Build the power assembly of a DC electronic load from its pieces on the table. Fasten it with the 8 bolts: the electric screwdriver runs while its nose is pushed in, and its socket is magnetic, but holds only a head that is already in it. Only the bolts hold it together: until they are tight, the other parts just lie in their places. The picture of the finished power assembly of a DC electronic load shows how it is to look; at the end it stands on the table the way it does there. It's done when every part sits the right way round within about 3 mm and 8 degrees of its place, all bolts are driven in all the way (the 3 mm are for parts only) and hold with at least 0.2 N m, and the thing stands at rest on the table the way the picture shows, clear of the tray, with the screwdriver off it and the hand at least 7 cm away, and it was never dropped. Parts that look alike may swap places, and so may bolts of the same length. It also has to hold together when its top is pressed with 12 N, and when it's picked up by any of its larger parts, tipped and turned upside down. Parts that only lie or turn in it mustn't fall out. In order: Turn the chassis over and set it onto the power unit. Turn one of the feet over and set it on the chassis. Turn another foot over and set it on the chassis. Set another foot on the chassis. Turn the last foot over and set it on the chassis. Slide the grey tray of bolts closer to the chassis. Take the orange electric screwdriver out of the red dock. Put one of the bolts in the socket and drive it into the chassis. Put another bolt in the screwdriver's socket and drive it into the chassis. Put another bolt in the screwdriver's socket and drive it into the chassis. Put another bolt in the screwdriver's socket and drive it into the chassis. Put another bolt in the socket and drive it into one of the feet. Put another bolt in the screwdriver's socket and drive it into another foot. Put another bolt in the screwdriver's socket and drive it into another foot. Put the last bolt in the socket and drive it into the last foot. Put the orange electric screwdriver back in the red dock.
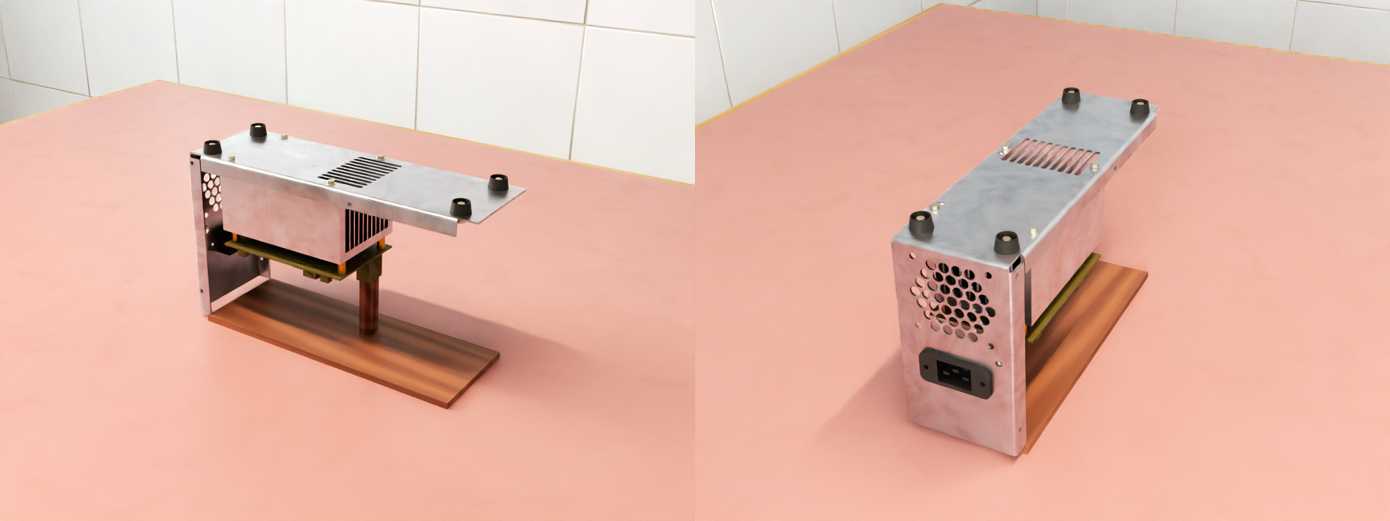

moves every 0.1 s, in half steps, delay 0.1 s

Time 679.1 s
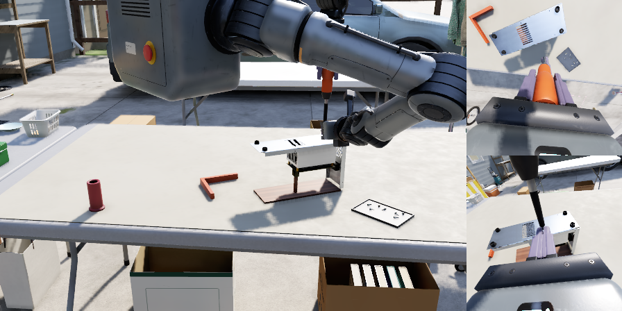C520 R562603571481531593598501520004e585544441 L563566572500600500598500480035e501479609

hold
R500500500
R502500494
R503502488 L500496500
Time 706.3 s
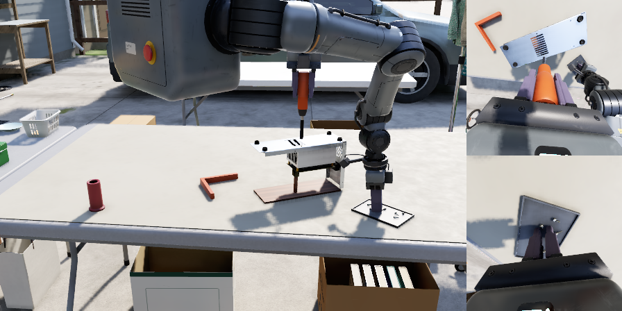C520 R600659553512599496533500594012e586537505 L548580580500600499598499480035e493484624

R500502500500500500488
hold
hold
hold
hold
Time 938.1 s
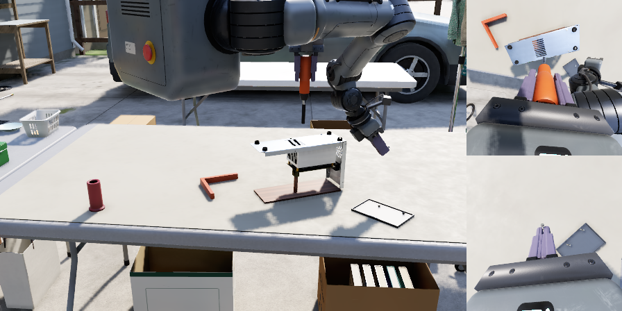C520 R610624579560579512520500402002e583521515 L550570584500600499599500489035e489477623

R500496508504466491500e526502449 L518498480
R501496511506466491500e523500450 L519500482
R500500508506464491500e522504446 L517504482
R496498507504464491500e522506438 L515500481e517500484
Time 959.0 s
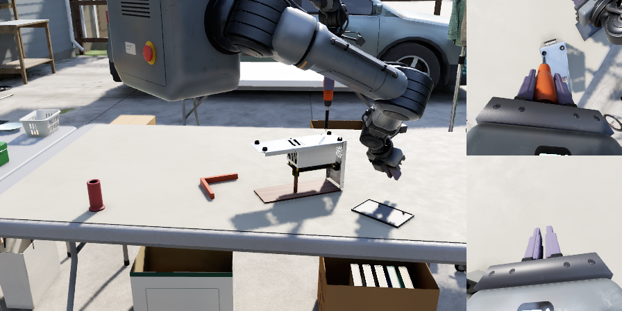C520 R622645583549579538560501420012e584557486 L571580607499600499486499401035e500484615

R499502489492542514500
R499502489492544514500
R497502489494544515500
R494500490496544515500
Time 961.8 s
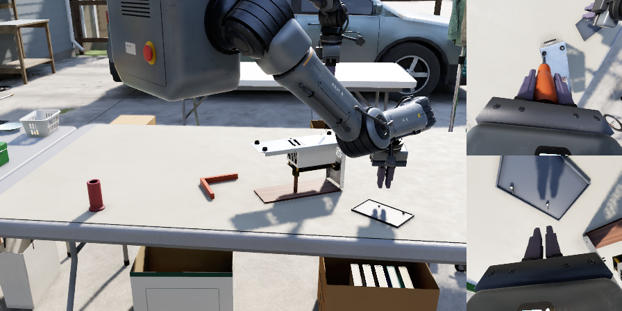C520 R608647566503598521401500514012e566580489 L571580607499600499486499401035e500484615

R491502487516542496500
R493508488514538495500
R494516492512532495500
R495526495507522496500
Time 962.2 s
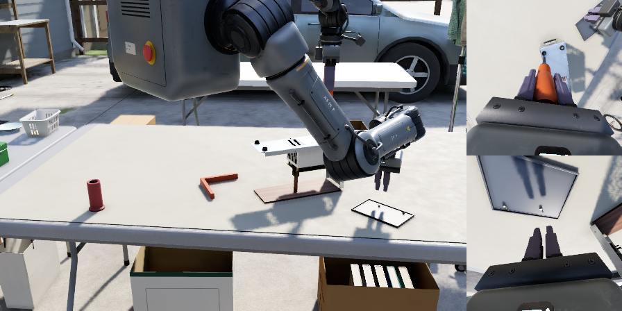C520 R606647563514594530410499544012e558589477 L571580607499600499486499401035e500484615

R499530496505514497500
R501528498
R498524499501502498500
R498516499
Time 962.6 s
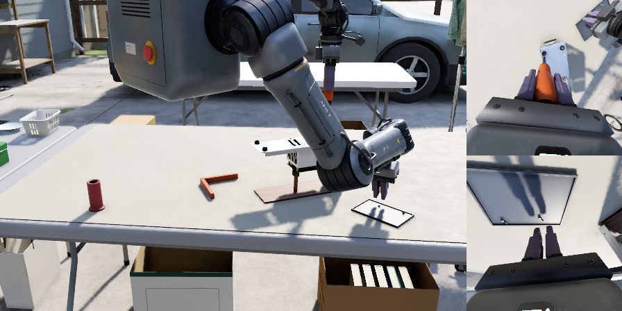C520 R605653562520593532416499555012e554592472 L571580607499600499486499401035e500484615

hold
hold
hold
hold
hold
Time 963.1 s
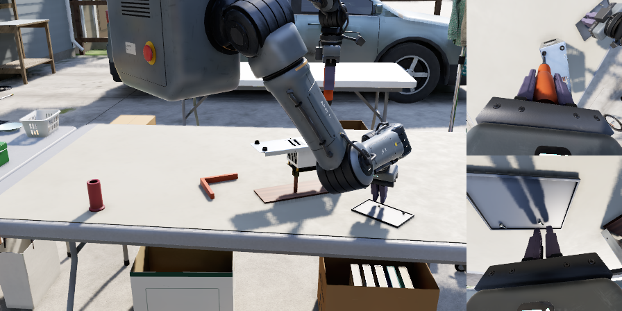C520 R605656562521593531417500555012e554592472 L571580607499600499486499401035e500484615

hold
hold
hold
hold
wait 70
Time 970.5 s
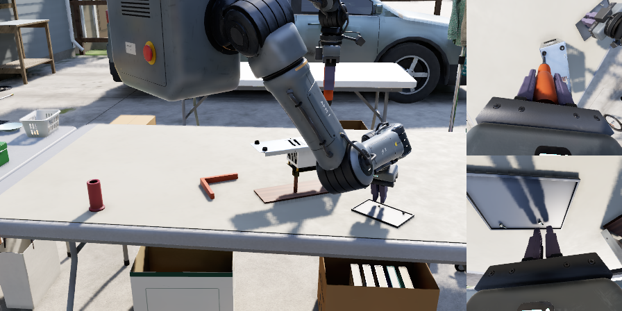C520 R605656562521593531417500555012e554592472 L571580607499600499486499401035e500484615

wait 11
L502498501
L508498500
L515498500
L513502499
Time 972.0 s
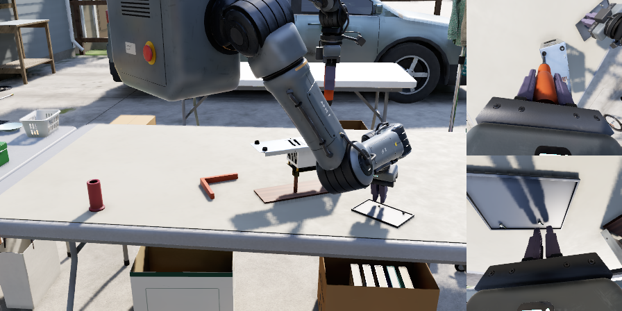C520 R605656562521593531417500555012e554592472 L572580607499600499486499401035e501484614

L506506502
L501506502
L501502502
L502502501
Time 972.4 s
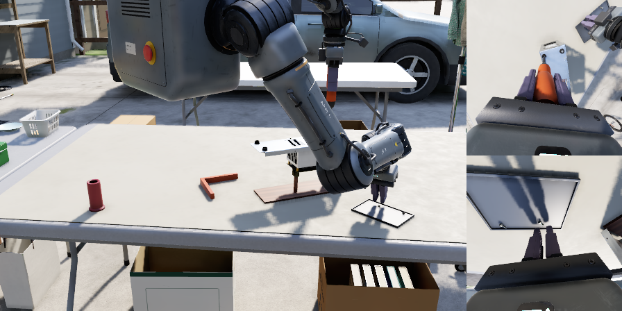C520 R605656562521593531417500555012e554592472 L574581607499600499486499401035e502486613

L502502501
L500502500
hold
hold
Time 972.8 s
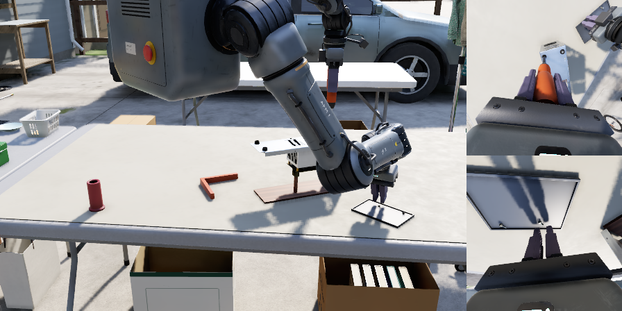C520 R605656562521593531417500555012e554592472 L574582607499600499486499401035e503486613

hold
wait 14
L502502501
L502504499
L502504499
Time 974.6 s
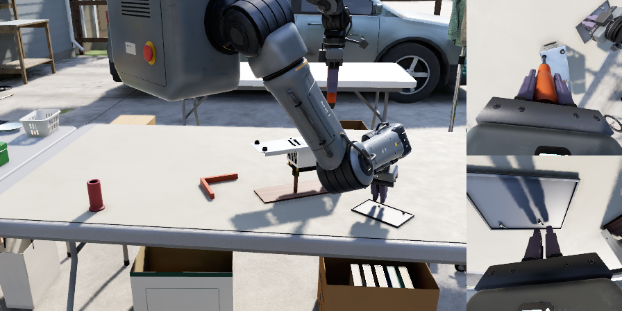C520 R605656562521593531417500555012e554592472 L574583607499600499486499401035e503486613

L501504498
L501502498
L503500497
L502500499
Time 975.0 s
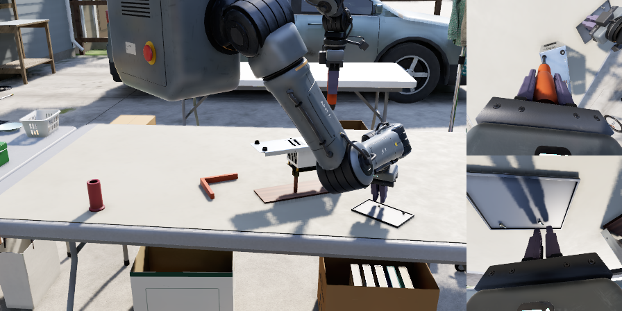C520 R605655562521593531417500555012e554592472 L574584607499600500486499401035e503487613

L501500502
L499500504
L497500503
L496500501
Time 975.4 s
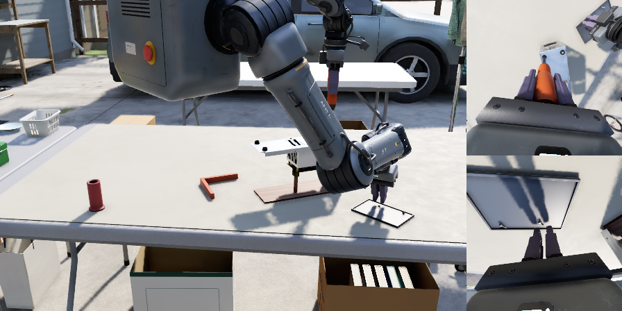C520 R605656562521593531417500555012e554592471 L574584607499600499486499401035e503487613

L496500499
L497500497
L499500496
L501500498
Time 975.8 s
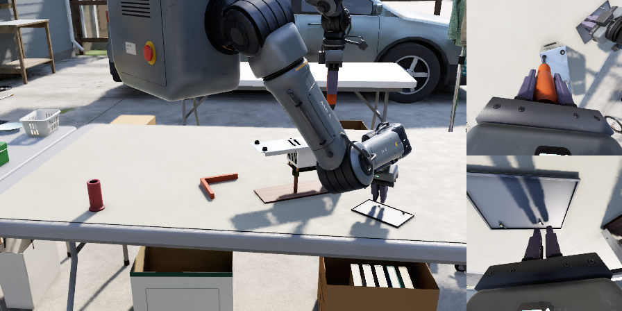C520 R605655562521593531417500555012e554592472 L574584607500600499485499401035e502487614

L501500502
hold
hold
hold
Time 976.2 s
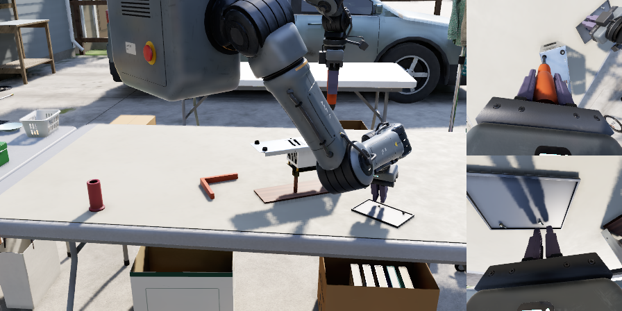C520 R605656562521593531417500555012e554592472 L574584607499600499486499401035e503487613

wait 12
L500502500
L500506500
L500508500
L498508499
L498508499
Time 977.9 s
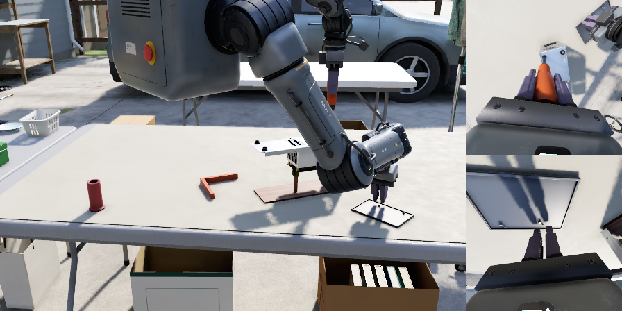C520 R605655562521593531417500555012e554592472 L574584607499600499486499401035e503487613

L500508500
L501508498
L499508498
hold
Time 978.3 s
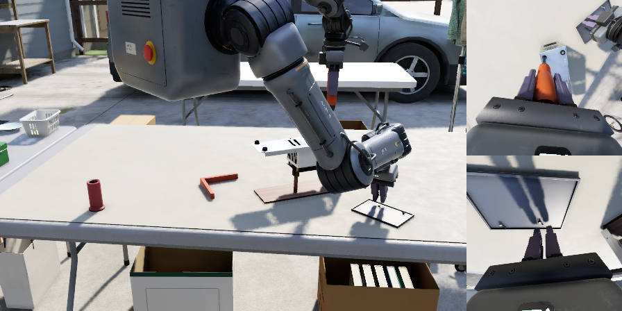C520 R605655562521593531417500555012e554592472 L574584607499600499486499401035e503488613

L500508500
hold
hold
hold
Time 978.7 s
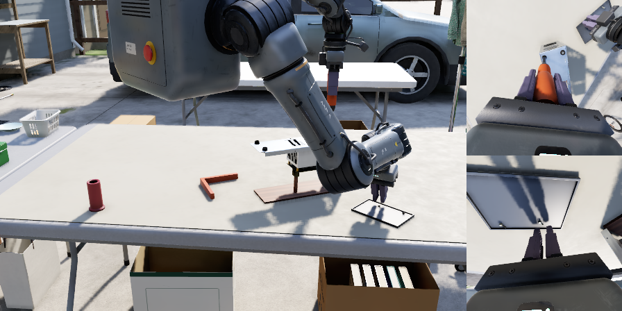C520 R605655562521593531417500555012e554592472 L574585607499600499486499401035e503488613

hold
hold
L499508498
hold
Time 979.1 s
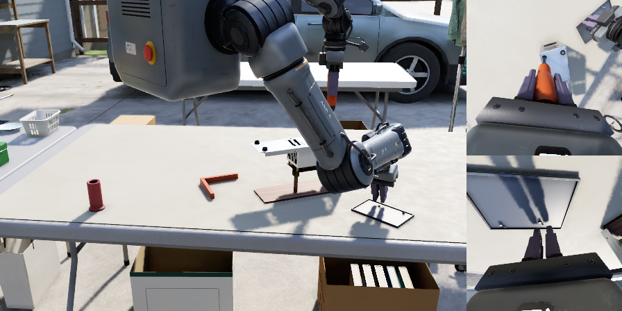C520 R605655562521593531417500555012e554592472 L574585607499600499486499401035e503488613

L500508500
hold
hold
hold
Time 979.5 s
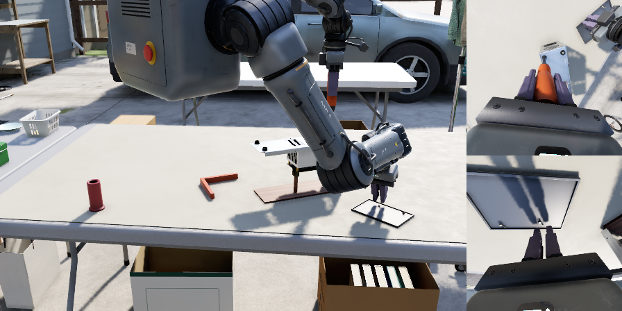C520 R605655562521593531417500555012e554592472 L574585607499600499486499401035e503488613

hold
hold
hold
hold
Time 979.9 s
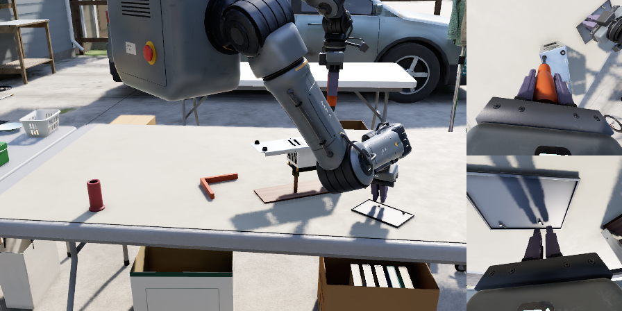C520 R605655562521593531417500555012e554592472 L574585607499600499486499401035e503488613

hold
hold
hold
hold
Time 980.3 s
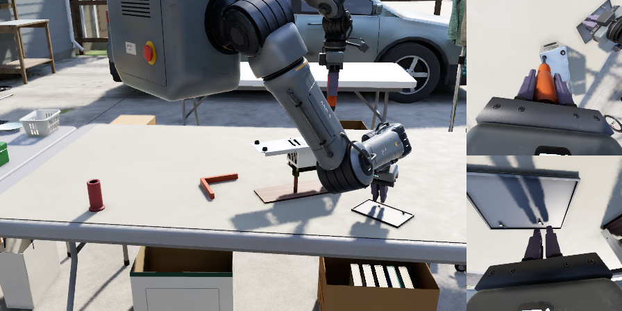C520 R605655562521593531417500555012e554592472 L574585607499600499486499401035e503488613

L498508499
hold
L501508498
hold
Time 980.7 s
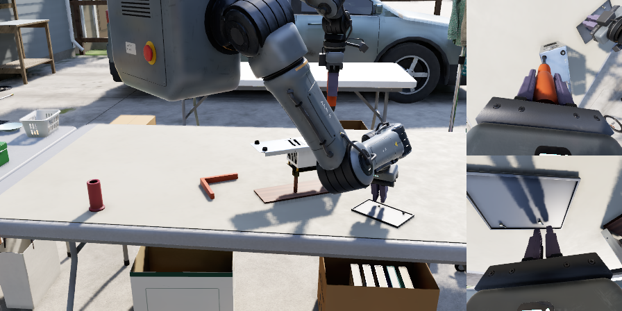C520 R605655562521593531417500555012e554592472 L574585607499600499486499401035e503488614

hold
hold
hold
L500508500
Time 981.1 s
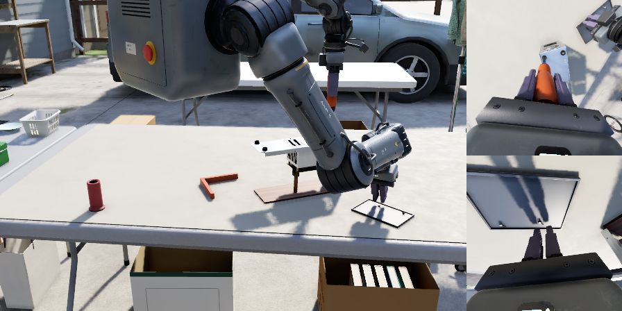C520 R605655562521593531417500555012e554592472 L574585607499600499486499401035e504488613

hold
hold
hold
hold
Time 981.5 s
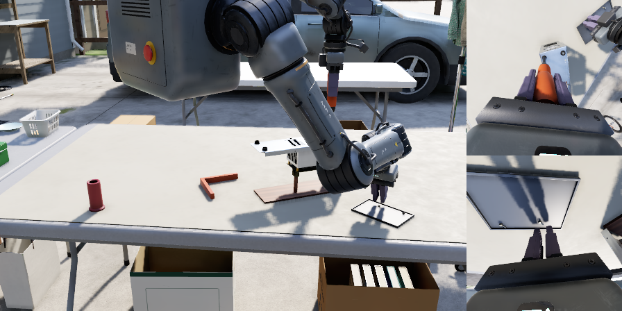C520 R605655562521593531417500555012e554592472 L574585607499600499486499401035e504488613

hold
hold
hold
hold
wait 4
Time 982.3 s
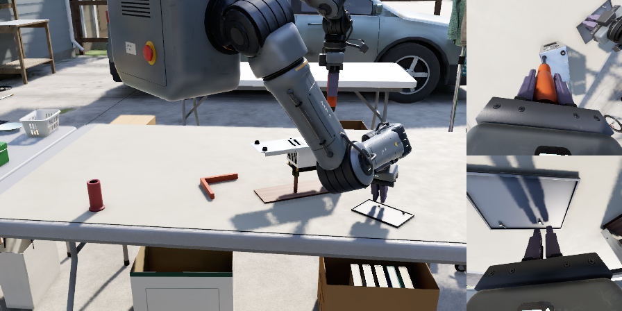C520 R605655562521593531417500555012e554592472 L574585607499600499486499401035e504488613

hold
hold
hold
hold
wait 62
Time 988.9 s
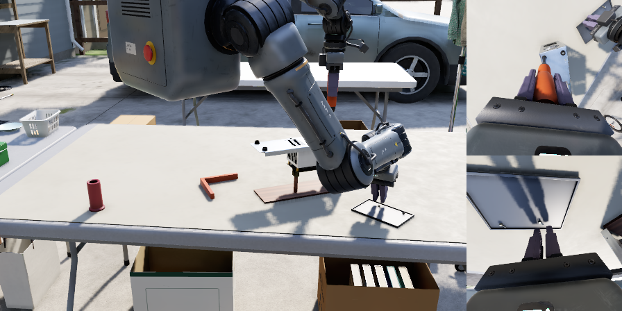C520 R605655562521593531417500555012e554592472 L574585607499600499486499401035e504488613

R500504500 L501504498
R500506500 L501500498
R500510500 L501496498
R500514500 L500490500
